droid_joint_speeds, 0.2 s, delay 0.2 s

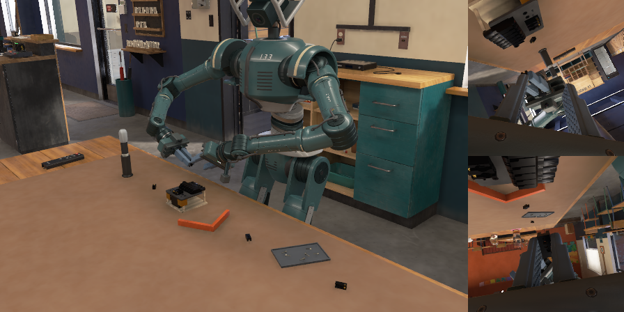R joints 46 58 -76 106 126 -47 91, 354 -96 158, -14 87 -48, -98 -19 -5, 13. L joints 56 53 -86 114 106 -22 -93, 391 27 194, 13 -88 -45, 78 -19 60, 42. Torso joints 458. Base. Camera 1211 1233 722, -59 -74 -33, -77 63 -3

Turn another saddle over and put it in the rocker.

[-0.06, -0.26, 0.10, -0.23, 0.42, -0.09, 0.25, 1.00, -0.73, 0.06, 0.75, -0.05, 0.75, -0.24, -1.17, 0.61, 0.000, 0.000, 0.000, 0.00]
